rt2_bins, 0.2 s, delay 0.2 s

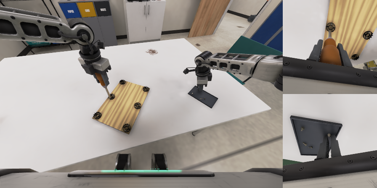R 509 -379 18, -13 -35 -93, 94 -34 0, 7. L 442 185 151, -1 0 -100, -40 -92 0, 37. Base. Head 0 52. Camera 115 0 471, 62 0 -79, 0 -100 0

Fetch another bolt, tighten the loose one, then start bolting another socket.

0 128 128 128 128 128 128 235 127 128 127 128 128 128 193 128 128 128 128 128
